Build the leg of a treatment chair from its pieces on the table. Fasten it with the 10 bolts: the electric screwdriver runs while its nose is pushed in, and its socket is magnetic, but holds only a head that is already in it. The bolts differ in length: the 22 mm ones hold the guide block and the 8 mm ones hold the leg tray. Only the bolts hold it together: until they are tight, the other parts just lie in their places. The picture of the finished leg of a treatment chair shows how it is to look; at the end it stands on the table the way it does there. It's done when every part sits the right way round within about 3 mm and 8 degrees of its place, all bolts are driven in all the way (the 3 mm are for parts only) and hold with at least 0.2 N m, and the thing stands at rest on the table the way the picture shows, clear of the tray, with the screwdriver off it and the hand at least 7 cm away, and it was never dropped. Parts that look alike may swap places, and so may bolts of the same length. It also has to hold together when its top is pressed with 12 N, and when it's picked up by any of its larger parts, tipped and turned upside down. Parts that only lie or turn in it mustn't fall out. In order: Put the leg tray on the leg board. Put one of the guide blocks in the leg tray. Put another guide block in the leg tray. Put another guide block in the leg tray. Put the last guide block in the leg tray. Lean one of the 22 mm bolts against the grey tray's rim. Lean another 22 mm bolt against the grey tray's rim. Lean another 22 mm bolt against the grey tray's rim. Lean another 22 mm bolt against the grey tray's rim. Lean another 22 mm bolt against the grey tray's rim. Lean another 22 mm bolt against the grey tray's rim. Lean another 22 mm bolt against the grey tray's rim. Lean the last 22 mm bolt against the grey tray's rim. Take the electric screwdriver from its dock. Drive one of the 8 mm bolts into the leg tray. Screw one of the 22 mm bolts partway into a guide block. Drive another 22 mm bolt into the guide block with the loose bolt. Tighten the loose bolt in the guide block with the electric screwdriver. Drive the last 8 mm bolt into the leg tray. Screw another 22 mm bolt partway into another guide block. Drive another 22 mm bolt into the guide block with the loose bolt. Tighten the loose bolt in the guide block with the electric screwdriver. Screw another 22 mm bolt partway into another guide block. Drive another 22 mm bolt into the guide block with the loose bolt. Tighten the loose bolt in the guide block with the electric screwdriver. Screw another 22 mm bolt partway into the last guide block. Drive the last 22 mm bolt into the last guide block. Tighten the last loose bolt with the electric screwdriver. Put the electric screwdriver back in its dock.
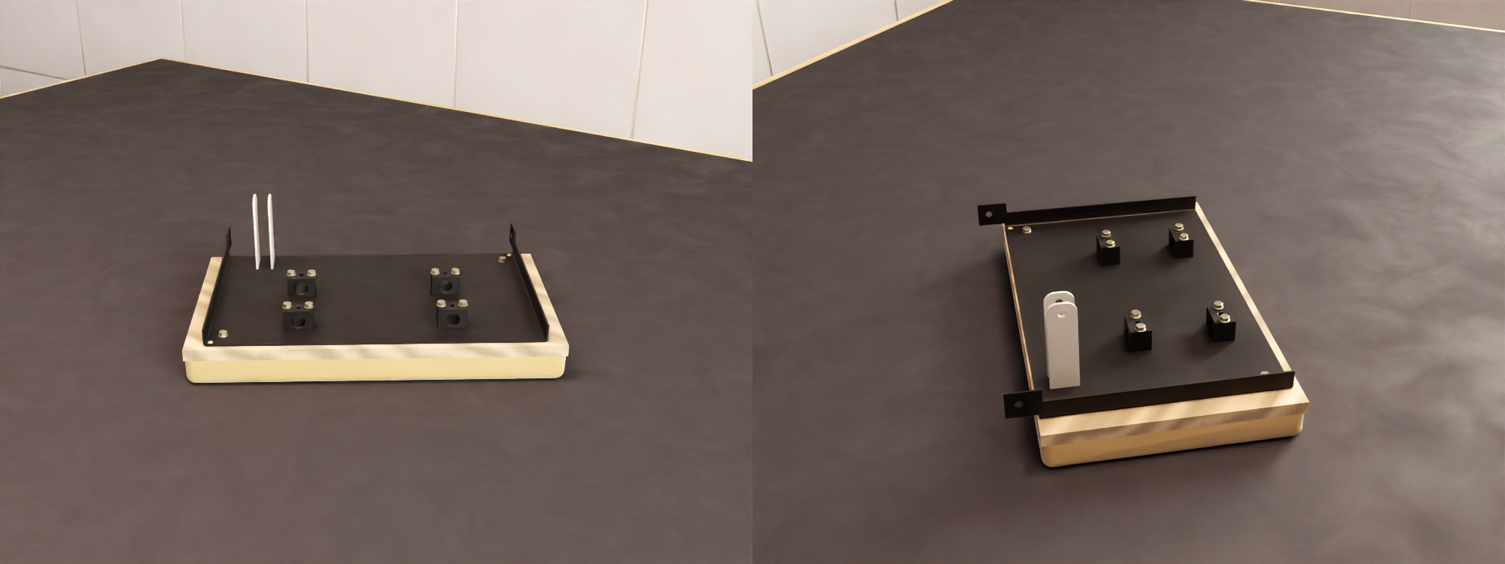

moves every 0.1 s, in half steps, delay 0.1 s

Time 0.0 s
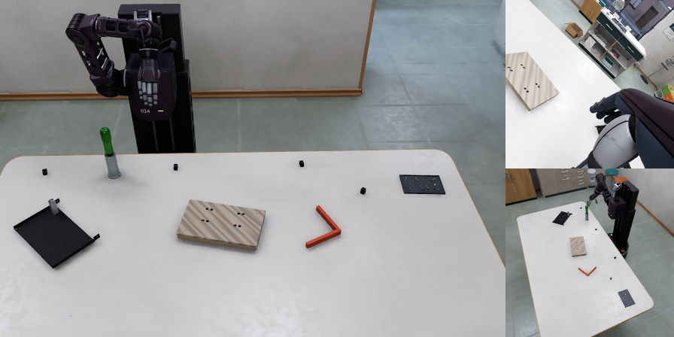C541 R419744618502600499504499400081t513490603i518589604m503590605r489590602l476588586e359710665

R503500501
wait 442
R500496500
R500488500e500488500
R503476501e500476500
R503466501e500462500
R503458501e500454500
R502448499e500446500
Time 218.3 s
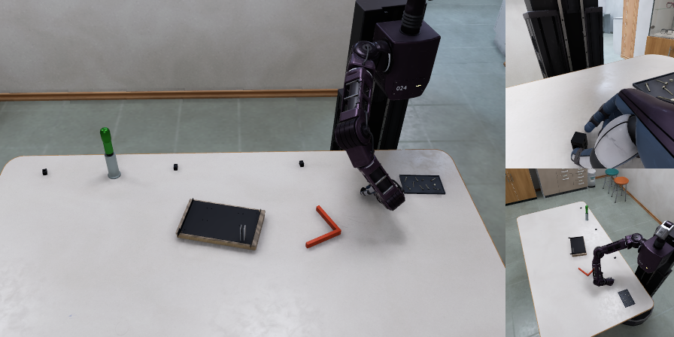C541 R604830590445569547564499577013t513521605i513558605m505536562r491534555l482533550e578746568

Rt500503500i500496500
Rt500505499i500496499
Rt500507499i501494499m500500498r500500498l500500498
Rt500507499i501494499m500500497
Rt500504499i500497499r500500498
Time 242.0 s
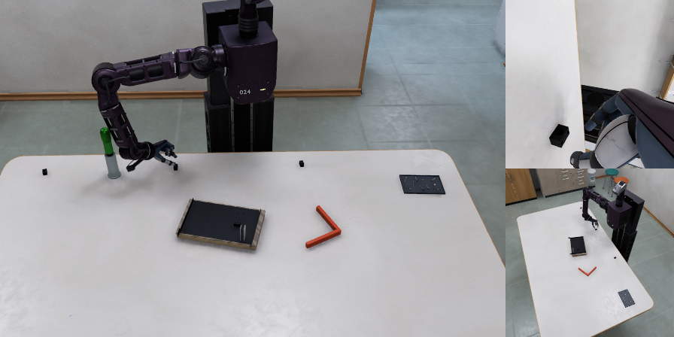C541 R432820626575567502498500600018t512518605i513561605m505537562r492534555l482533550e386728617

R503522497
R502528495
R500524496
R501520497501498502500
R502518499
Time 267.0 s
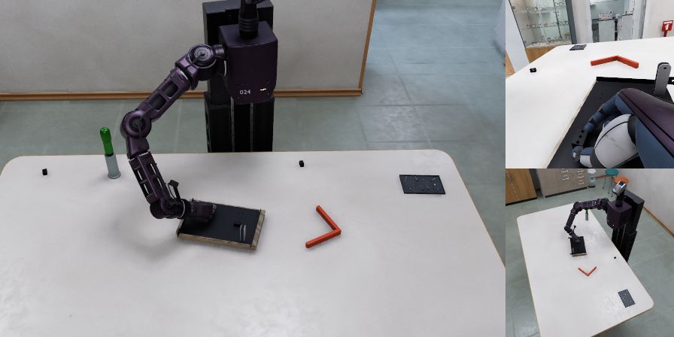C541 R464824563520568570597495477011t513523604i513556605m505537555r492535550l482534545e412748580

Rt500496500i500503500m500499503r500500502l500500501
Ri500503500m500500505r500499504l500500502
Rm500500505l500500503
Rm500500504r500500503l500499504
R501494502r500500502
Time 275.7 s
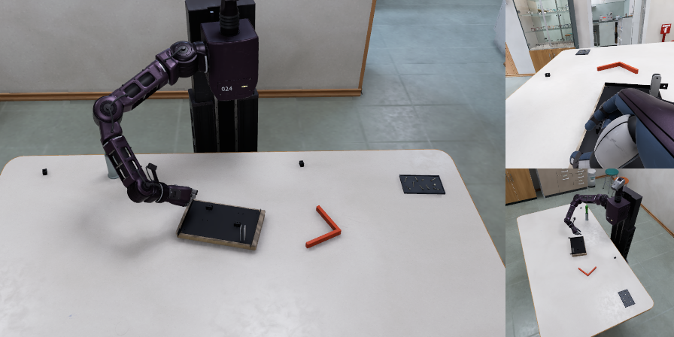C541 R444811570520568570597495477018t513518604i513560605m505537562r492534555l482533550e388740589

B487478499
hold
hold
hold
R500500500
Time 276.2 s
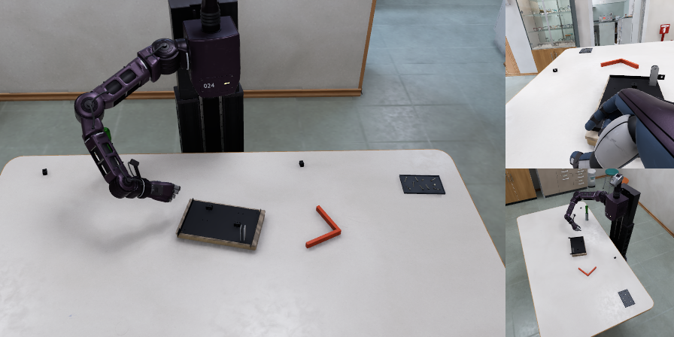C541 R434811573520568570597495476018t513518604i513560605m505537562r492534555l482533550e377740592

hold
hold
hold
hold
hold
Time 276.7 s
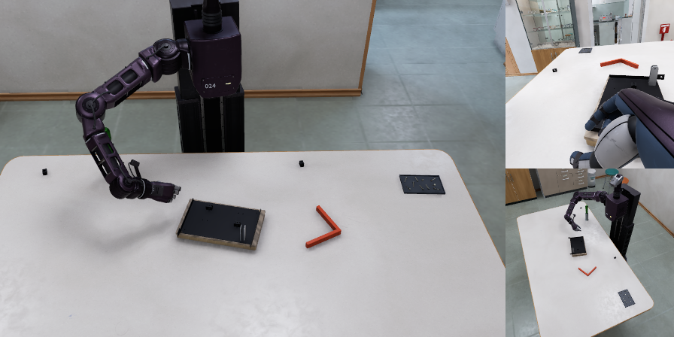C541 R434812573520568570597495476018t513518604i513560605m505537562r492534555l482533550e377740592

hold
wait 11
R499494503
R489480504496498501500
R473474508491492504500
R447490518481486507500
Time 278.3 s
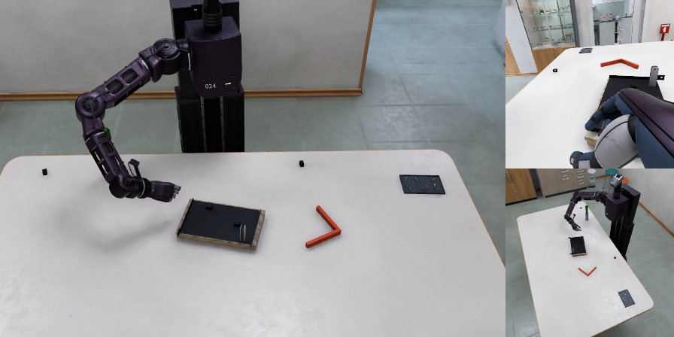C541 R433810573520569570597496477018t513518604i513560605m505537562r492534555l482533550e376740593

R426514525474480510500
R411526526471476513500
R409528525472474515500
R405530526472472515500
R403530527472472517500
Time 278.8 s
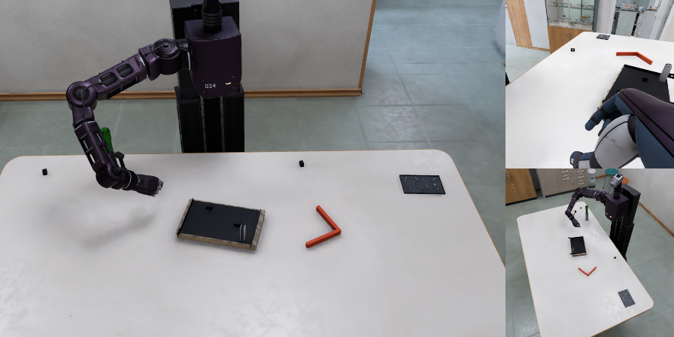C541 R415813577503582557600501493018t513518604i513560605m505537562r492534555l482533550e368735601

R402528530475470518500
R403526531478468519500
R403522531482466520500
R403520531485466521500
R407516530489466521500
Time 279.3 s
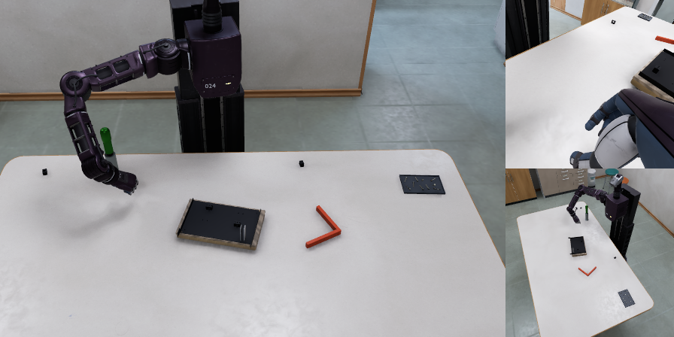C541 R393819582481590538598514514018t513518604i513560605m505537562r492534555l482533550e362732611

R408512529491466521500
R414508527493464522500
R417508528495462521500
R419508529500462522500
R421506529504464520500
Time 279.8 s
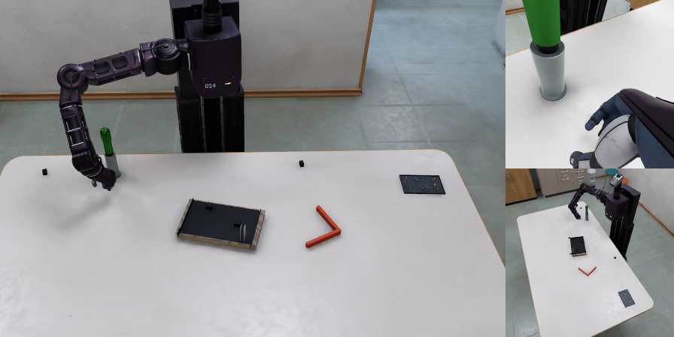C541 R368822589455587520584534542018t513518604i513560605m505537562r492534555l482533550e359730618

R425504527506464521500
R430502529508464520500
R436500529509464518500
R441500530511462517500
R444500528515462516500
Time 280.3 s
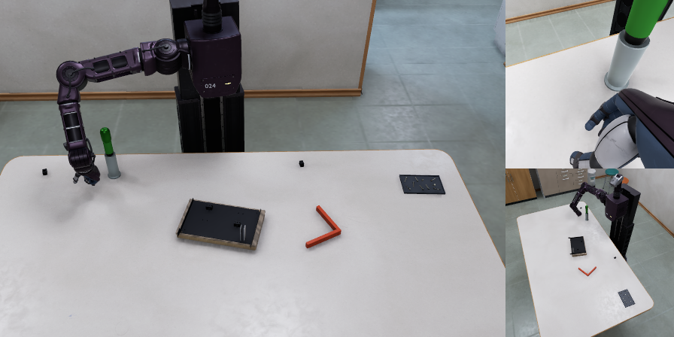C541 R349823596438578507561543567018t513518604i513560605m505537562r492534555l482533550e358729622

R449498529517464515500
R451496528516464513500
R453494527518464512500
R456492526520464512500
R458490525521464509500
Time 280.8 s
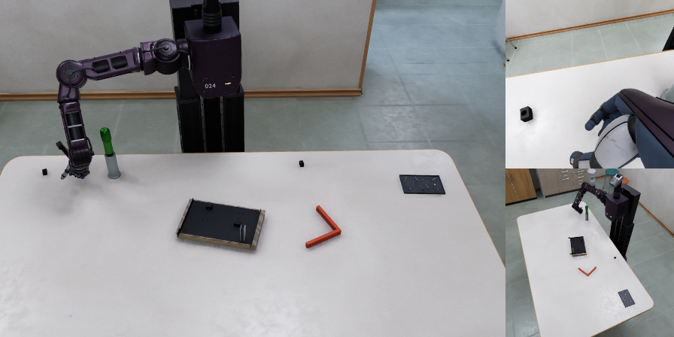C541 R336823602429570496532538587018t513518604i513560605m505537562r492534555l482533550e357728623

R463490527521466509500
R466490528522466507500
R470492527524466506500
R472494526523466504500
R474494527525466503500
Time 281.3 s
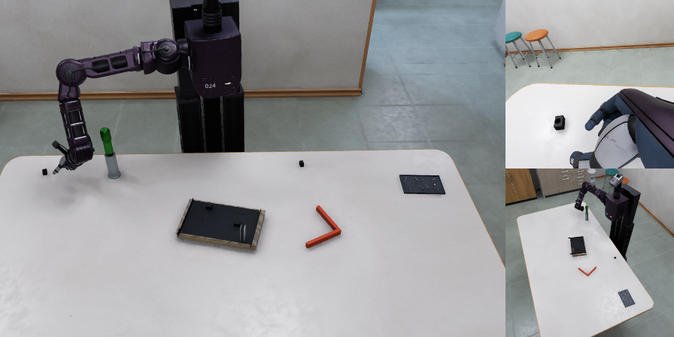C541 R327821609427567487503522597018t513518604i513560605m505537562r492534555l482533550e356728626

R479494528525468503500
R480494527525468503500
R485500521520472503500
R489514515515480501500
R497522508509488501500
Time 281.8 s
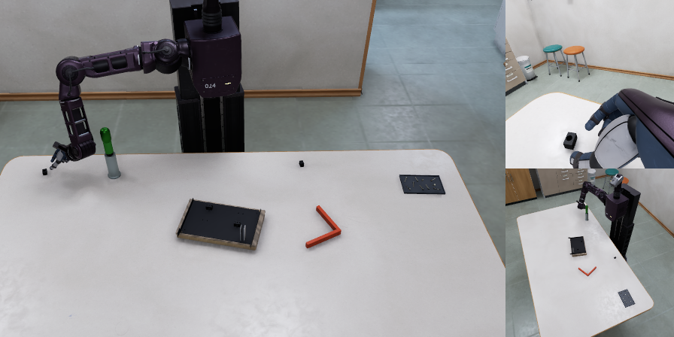C541 R322821616430569482478504598018t513518604i513560605m505537562r492534555l482533550e356727627

R499516503
hold
hold
hold
hold
R502500499
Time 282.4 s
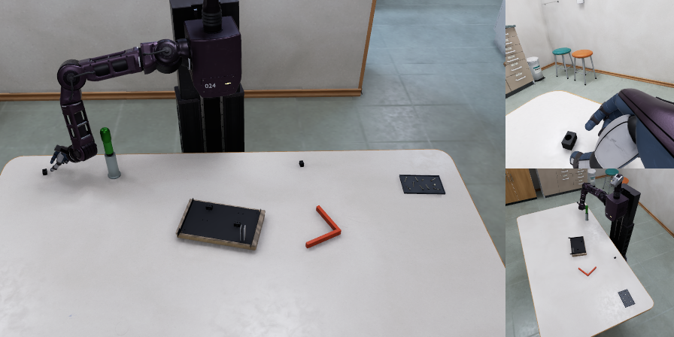C541 R321824618431569480471499596018t513518604i513560605m505537562r492534555l482533550e357729625

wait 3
R493506503
R480518508
R470526512502500499500
R471528509
R474524504
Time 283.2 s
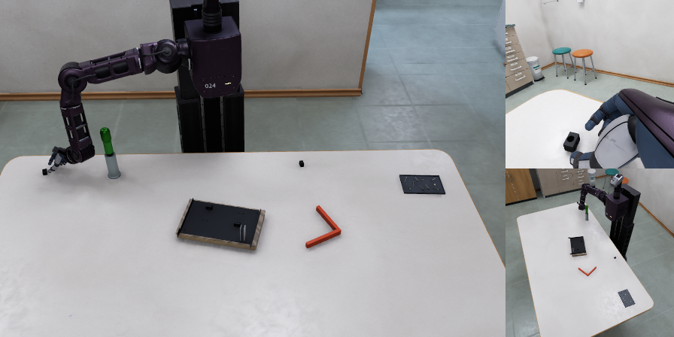C541 R318827619431569480471498596018t513518604i513560605m505537562r492534555l482533550e357732623

R480520497
R488512496
R495504498
hold
Rt500501500
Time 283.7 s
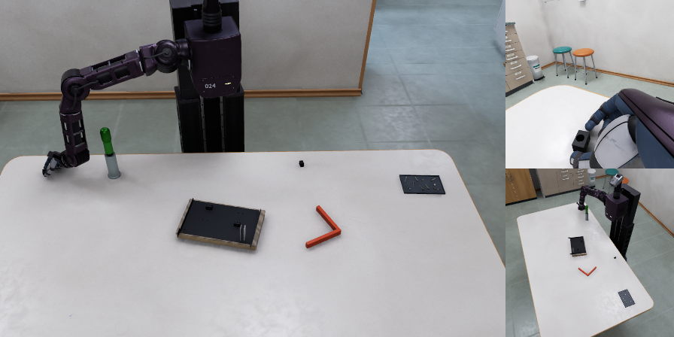C541 R313832619431570481471498596018t513518604i513560605m505537562r492534555l482533550e359736620

Rt500502500i500498500
Rt500506499i500495499m500500498r500500498l500500499
Ri500495499m500500497l500500498
Rt500505499i500495499r500500497
Rt500503500m500500497l501500498
Rm500500497r500500498l501500498
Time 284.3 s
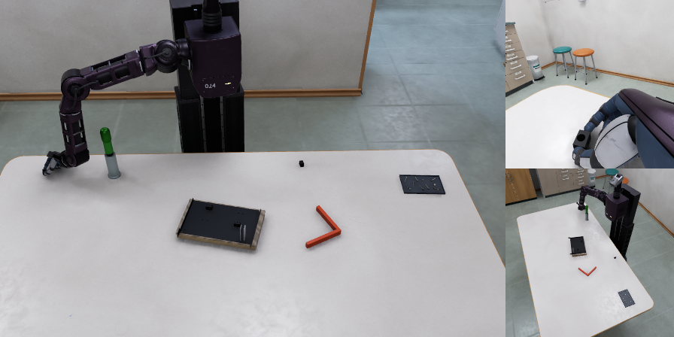C541 R313832619431570481471498596011t513523603i513556604m505537560r492534553l482533548e359736620

Rt500502500i500498500r500500498
Rt500503500i500497500m500500498l500500498
Rr500501499l500501499
Rt500504499i500496499
Rt500505499r499501499
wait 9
R504492499
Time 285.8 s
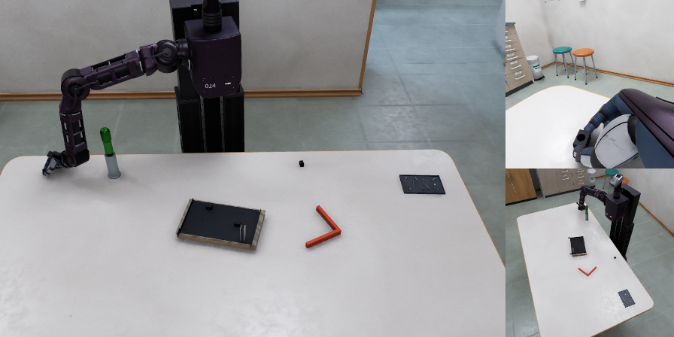C541 R313832619431570481471498596009t513524604i513554604m506537556r491535550l482534545e359736620

R506470500499502498500
R515454494495504493500i501496499
R534456482489510483500
R555470470485512474500
R569480462484516470500
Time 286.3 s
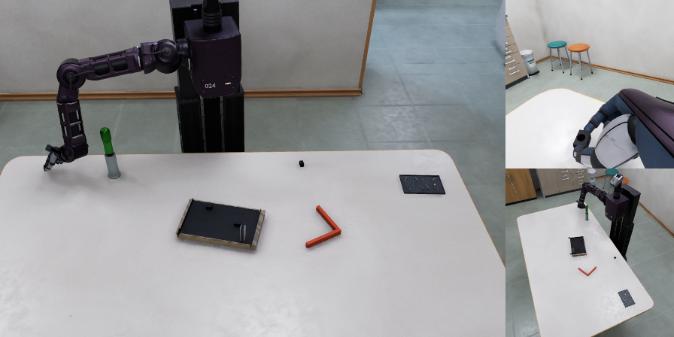C541 R317824617436574480475504597009t513525604i513554605m506537556r491535550l482534545e357729626

R572484459483516468500
R574486458481518467500
R573488461481518467500
R573488463482518466500
R573490463484518465500
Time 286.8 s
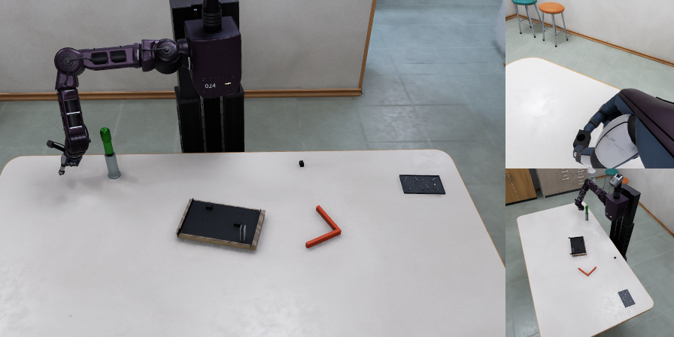C541 R335821606454585476493523597008t513525604i513554605m506537556r491535550l482534545e355722632

R573490463484520465500
R574492465484522465500
R574494465487522466500
R577496466487522466500e499508503
R576496464489522466500
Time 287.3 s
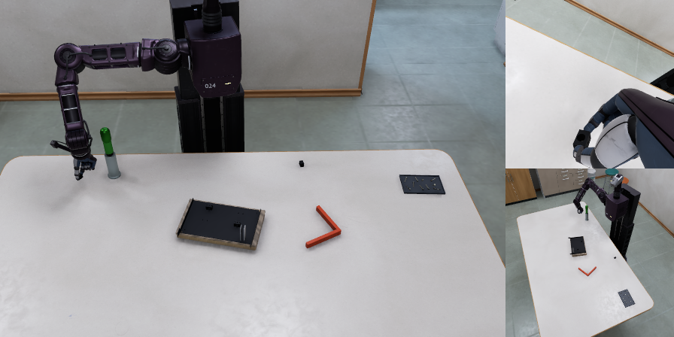C541 R354818597474592471518534592008t513525604i513554605m506537556r491535550l482534545e355720635

R575496466489524466500
R575496466491524465500
R575494466493524464500
R576494468493524466500
R576494468495524465500
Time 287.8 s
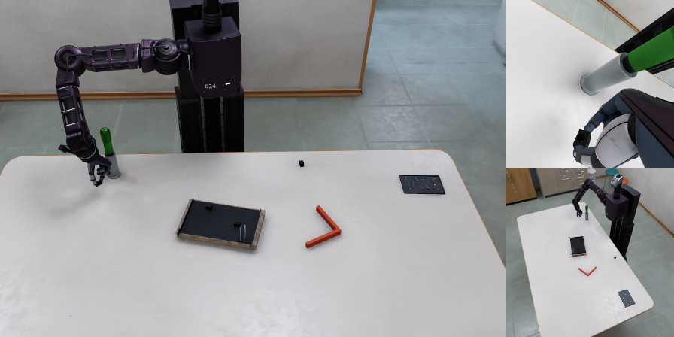C541 R372816588495594466545532583008t513525604i513554605m506537556r491535550l482534545e355722634

R576496470496526467500
R576498470498526467500
R577498472498526468500
R579498471500526468500
R582496472500528468500
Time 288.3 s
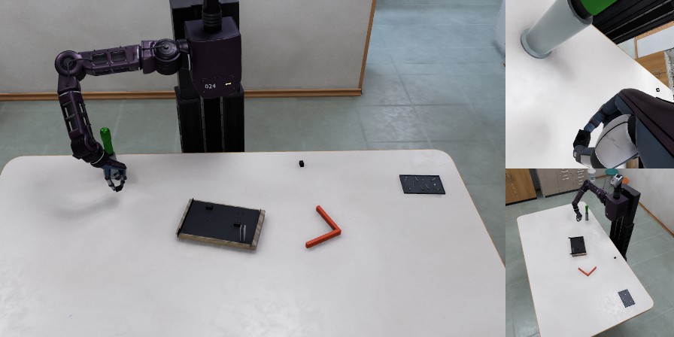C541 R390815580512592463569519570008t513525604i513554604m506537556r491535550l482534545e356725629

R583496470502528467500
R583496472503528469500
R586496473505530470500
R593496474506530472500
R598496477504532473500
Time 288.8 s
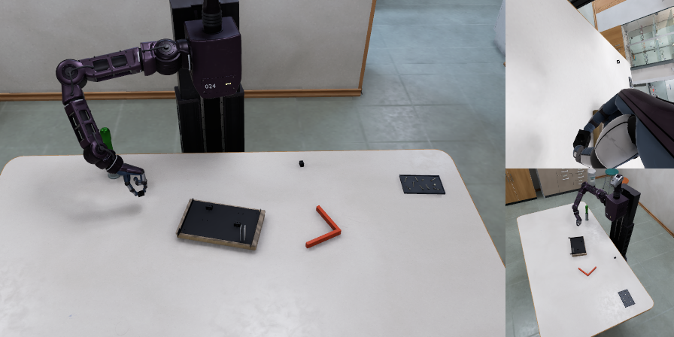C541 R410813572527588461586497551008t513525604i513554604m506537556r491535550l482534545e357728623

R605494476505532474500
R608492475506534476500e520520453
R614492473505532481500
R616492474506532487500
R619494481503532492500
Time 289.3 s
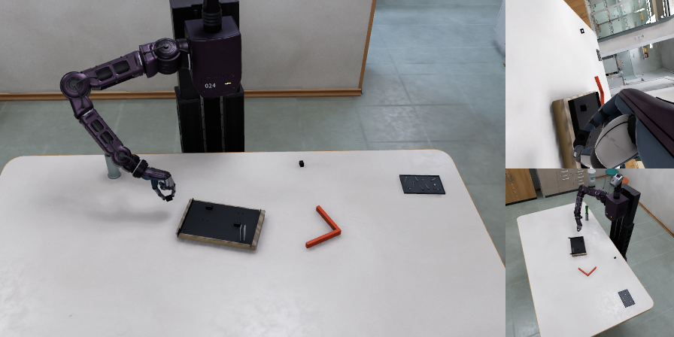C541 R434812565532584457594478526008t513525604i513554604m506537556r491535550l482534545e362733612

R620492488499530498500
R619494492497528503500
R619494492492528507500t501504499
R620496490488530513500
R620496490483530517500e599602457
